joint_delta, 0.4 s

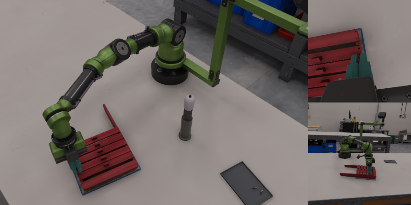R joints -4 73 47 30 -66 96 -80, 595 193 74, 3 16 -99, 97 -25 -1, 5. Camera 744 731 910, -45 -51 -73, -75 67 0

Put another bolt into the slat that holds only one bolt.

R493507495485497507495495
